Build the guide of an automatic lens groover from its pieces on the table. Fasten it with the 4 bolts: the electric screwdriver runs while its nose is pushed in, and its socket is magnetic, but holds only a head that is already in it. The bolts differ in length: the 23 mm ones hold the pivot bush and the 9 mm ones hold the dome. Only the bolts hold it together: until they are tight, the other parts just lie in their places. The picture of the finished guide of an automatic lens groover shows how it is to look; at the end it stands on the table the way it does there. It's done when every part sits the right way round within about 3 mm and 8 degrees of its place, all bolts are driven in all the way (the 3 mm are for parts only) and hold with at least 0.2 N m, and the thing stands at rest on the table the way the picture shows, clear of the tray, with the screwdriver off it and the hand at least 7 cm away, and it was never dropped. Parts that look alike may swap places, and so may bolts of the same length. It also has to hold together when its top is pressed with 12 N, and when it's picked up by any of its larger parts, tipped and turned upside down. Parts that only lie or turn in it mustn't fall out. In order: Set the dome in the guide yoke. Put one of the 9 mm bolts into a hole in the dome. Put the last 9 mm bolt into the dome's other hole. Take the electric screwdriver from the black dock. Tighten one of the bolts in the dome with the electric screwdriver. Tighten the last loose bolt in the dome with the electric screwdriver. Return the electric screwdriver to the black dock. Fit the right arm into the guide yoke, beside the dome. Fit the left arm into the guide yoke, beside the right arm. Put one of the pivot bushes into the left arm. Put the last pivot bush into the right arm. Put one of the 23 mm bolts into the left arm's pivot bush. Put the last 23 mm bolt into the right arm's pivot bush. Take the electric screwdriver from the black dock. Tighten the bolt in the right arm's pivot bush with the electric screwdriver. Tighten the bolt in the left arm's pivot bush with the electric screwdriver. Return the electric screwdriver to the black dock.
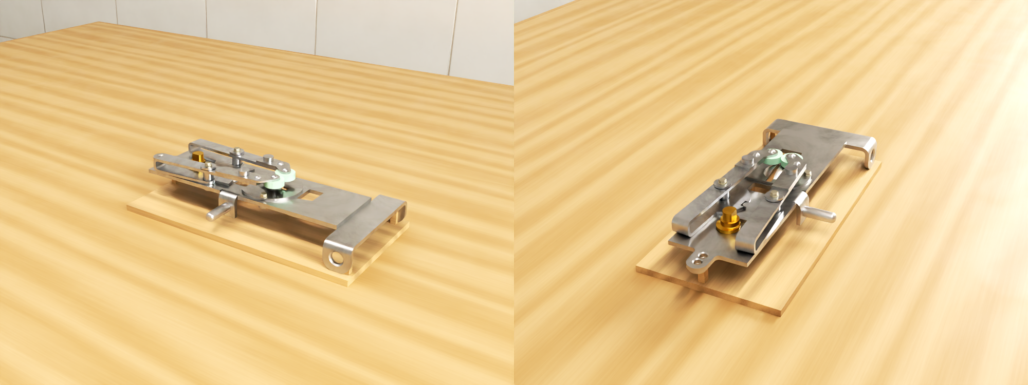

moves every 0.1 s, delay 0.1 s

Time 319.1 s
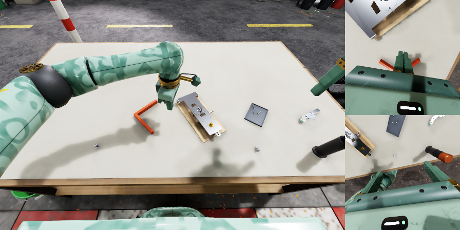C555 R597560311500600500600500502110e632534256 L494609339500600500471500404002e429551307

hold
hold
hold
hold
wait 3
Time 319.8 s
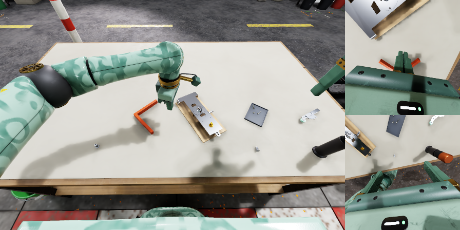C555 R597560311500600500600500502110e632534256 L494609339500600500471500404002e429551307

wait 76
R494502501501495502487 L501499498501503501500
R477511504504480508500e500505499 L504500492504514502500
R461519507508465514479 L507500487507524504500
R454522507510459517500 L508500485508528505500
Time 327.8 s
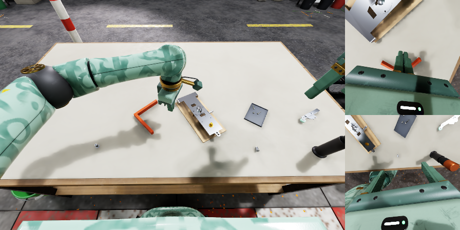C555 R588565313489599504595510530085e632537256 L496609336498600506453504412002e429552307

R453523507510459517487 L509500485507528505500
R452524507510458517500 L509500486507528505500
R453524507510459517487 L509500486507528505500
R453523507510458518500e490523520 L509500485508528505500
